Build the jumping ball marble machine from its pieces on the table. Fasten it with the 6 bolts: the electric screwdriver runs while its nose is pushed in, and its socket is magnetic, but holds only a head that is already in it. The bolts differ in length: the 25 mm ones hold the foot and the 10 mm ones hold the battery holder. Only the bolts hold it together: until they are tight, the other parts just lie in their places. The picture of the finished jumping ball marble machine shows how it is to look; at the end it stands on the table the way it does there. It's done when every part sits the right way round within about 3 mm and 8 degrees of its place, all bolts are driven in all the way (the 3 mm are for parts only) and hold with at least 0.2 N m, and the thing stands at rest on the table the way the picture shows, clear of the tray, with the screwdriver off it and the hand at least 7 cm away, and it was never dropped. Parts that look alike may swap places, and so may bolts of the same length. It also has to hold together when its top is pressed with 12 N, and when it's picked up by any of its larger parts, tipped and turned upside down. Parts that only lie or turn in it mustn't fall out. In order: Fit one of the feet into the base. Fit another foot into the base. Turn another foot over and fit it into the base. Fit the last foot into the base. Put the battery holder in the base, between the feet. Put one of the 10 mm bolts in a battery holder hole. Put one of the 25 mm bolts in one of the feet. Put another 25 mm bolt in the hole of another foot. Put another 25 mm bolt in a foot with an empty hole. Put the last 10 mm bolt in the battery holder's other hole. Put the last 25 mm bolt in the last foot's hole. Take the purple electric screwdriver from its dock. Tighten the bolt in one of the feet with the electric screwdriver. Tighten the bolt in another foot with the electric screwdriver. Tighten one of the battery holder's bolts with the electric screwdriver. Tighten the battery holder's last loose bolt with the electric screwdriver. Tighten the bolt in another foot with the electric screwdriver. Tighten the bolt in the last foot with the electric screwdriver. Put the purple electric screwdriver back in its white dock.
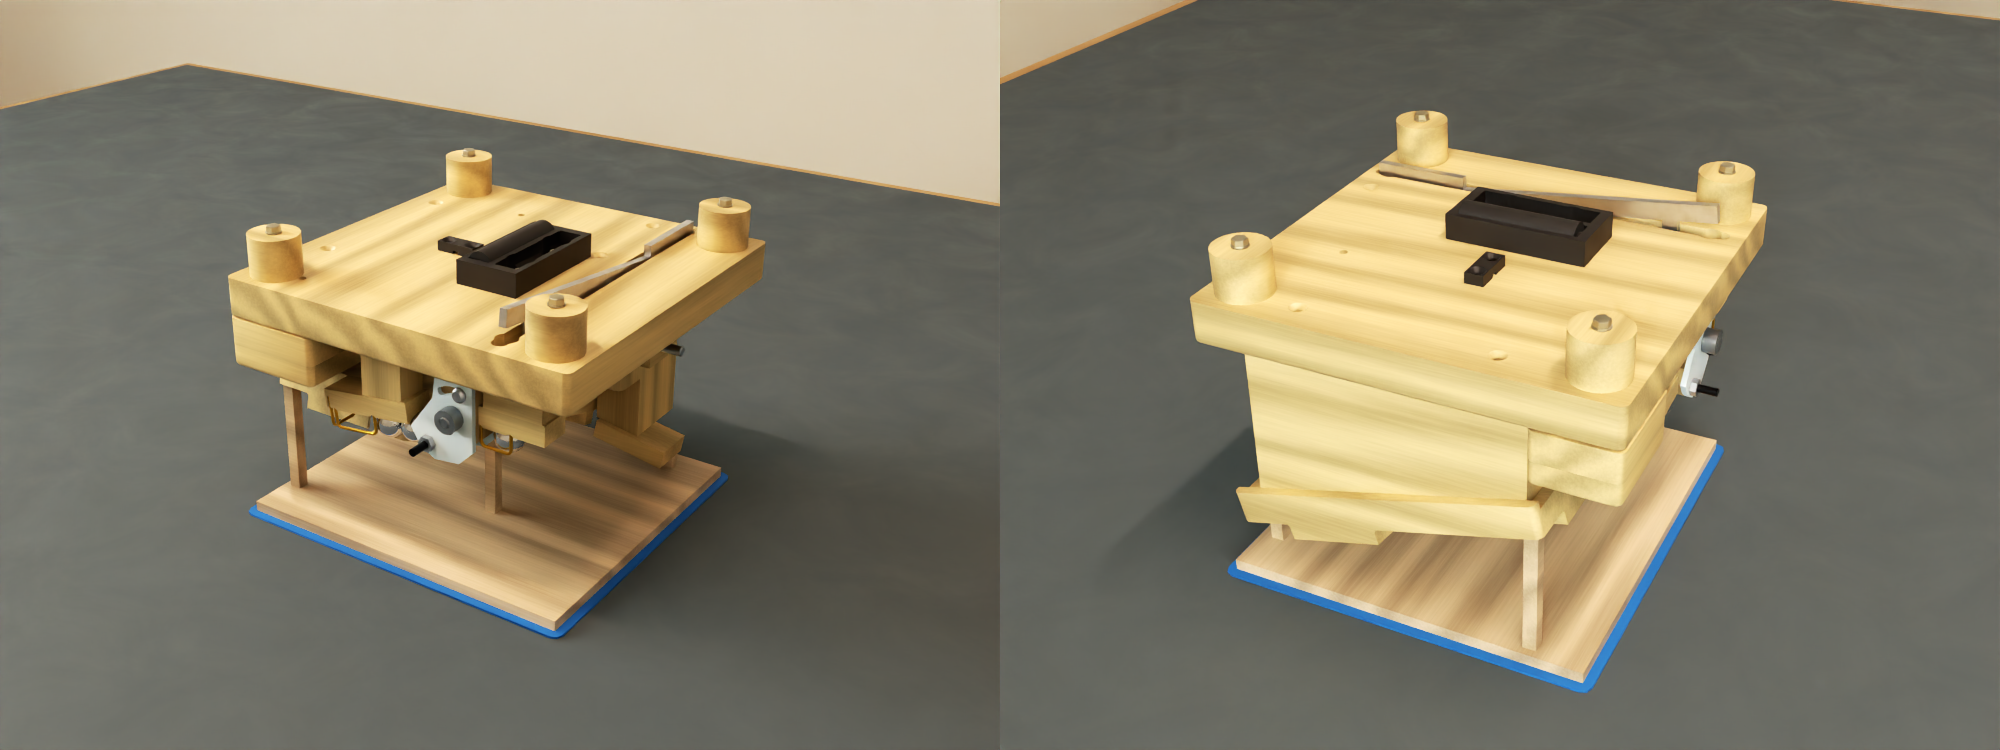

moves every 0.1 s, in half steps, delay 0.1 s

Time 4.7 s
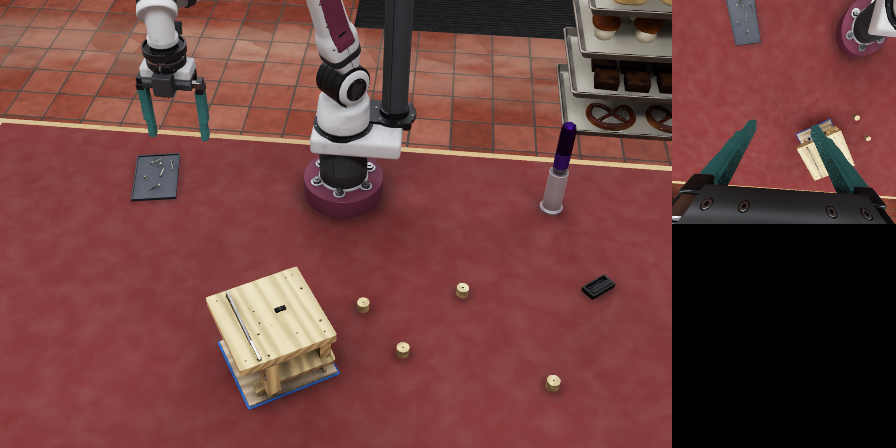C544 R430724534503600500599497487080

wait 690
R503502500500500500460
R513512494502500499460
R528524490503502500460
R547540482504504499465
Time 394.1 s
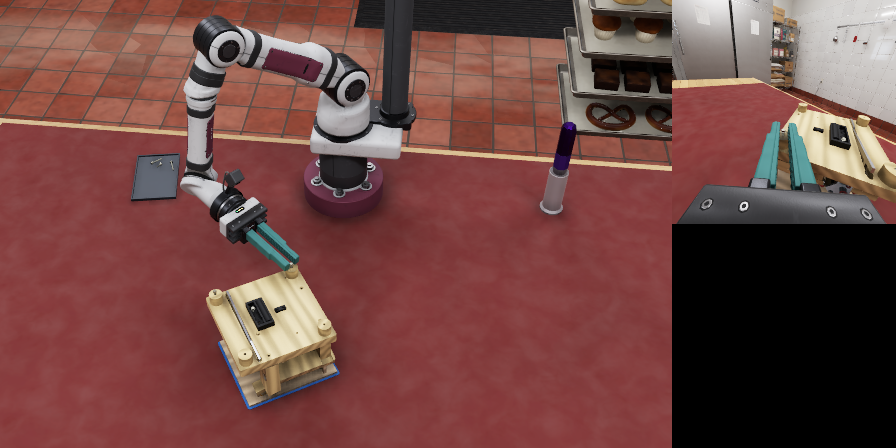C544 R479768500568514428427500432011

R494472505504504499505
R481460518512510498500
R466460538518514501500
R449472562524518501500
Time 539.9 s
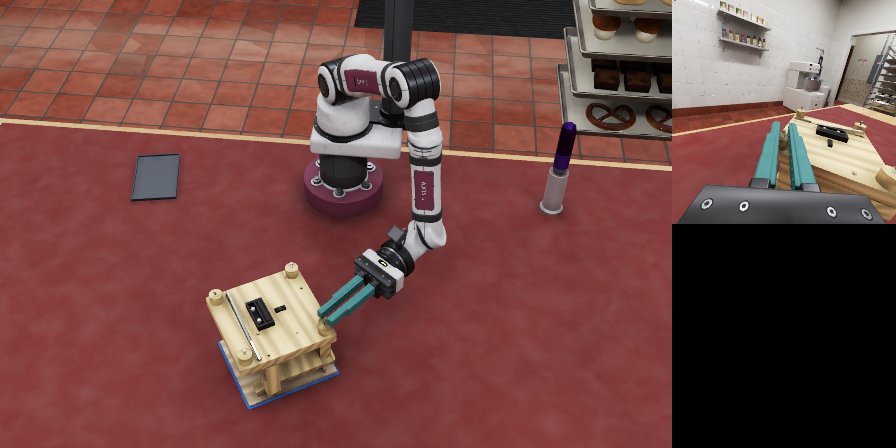C544 R495767467427506432432496573011

R537456527520498489500
R560460542527496486500
R575470555532496482500
R582480563535496479500
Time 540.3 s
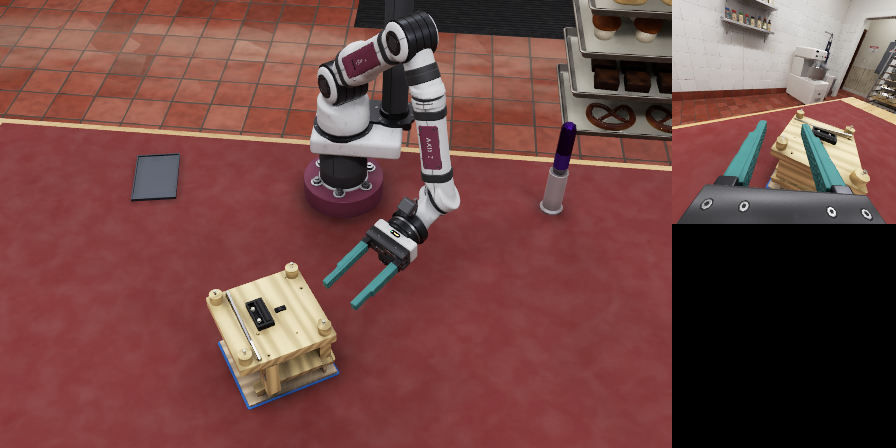C544 R503757473430521432429490570050

R584486566538494480500
R584492569539494479500
R587496569539494479500
R591500568541494477500
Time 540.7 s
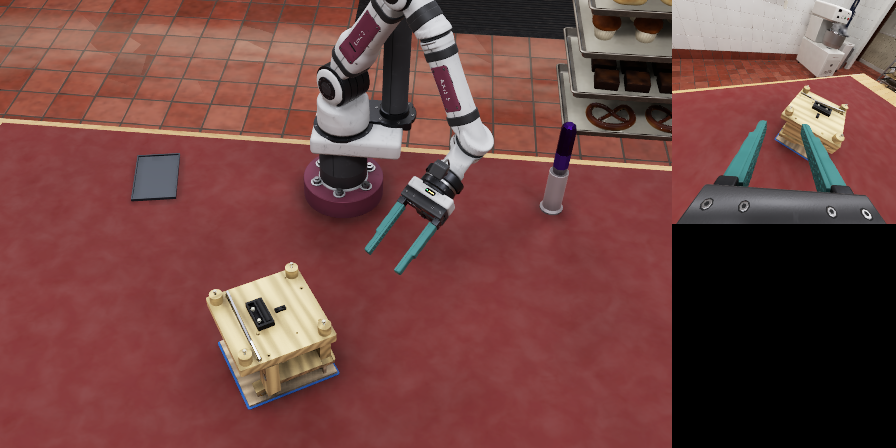C544 R521754487438549439424483563050

R591502568544494478500
R592502569544494478500
R592502572544494475500
R592502575544494475500
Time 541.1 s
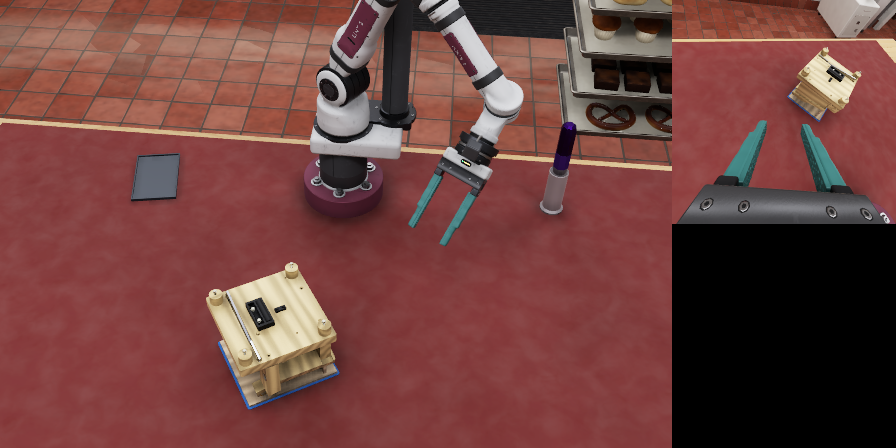C544 R540753502450574455418478554050

R592504575545494476500
R593506577547494475500
R593508579545492474500
R591508578544492475500
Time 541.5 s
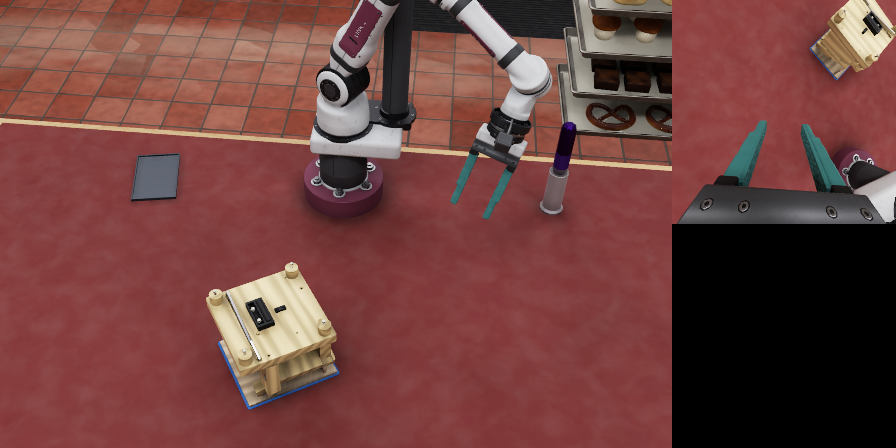C544 R560754518467592480412477542050

R590508579542494476500
R591506581542494476500
R591506578542494476500
R590508576542494476500
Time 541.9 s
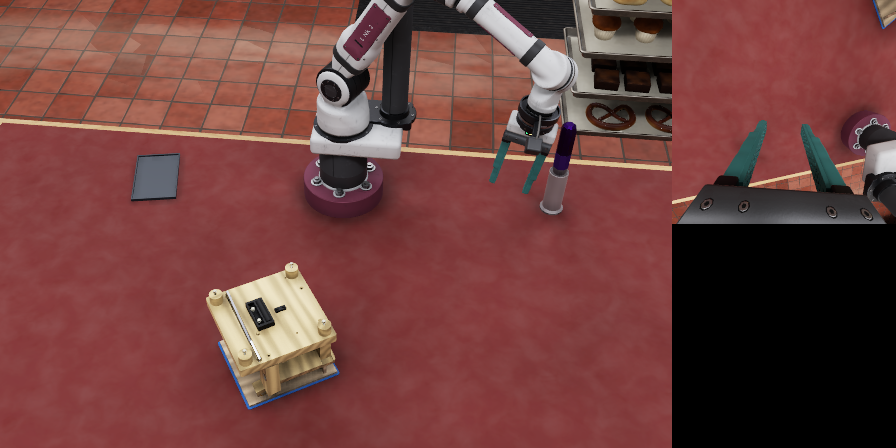C544 R580756535483598509407481531050

R587512576541496477500
R584516576538496477500
R577522576536496478500
R570530577535496479500
